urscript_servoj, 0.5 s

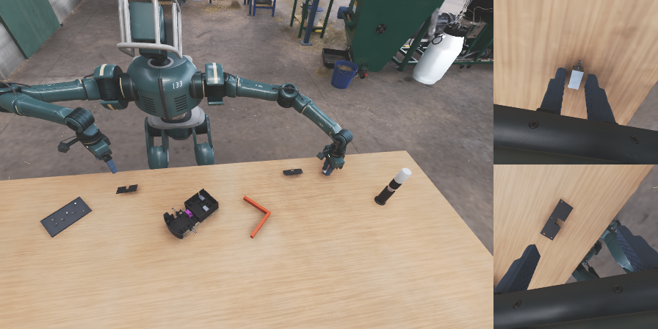R joints 114 63 -103 130 -76 89 113, 338 -229 153, 0 1 -100, -73 -68 0, 98. L joints 88 76 -106 43 -77 78 -124, 371 711 23, 0 0 -100, -100 -3 0, 25. Torso joints 284. Base. Camera 1005 167 863, -64 15 -75, 16 99 6
servoj([1.9905, 1.0968, -1.8058, 2.2660, -1.3343, 1.5564, 1.9680]) # right
rq_move(29) # right
servoj([1.5403, 1.3342, -1.8534, 0.7476, -1.3436, 1.3553, -2.1571]) # left
rq_move(197) # left
set_torso([0.284])
set_base([0.000, 0.000, 0.0000])

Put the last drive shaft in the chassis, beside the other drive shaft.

servoj([1.5194, 1.3334, -1.8548, 0.7499, -1.3303, 1.3356, -2.1558]) # left
rq_move(206) # left
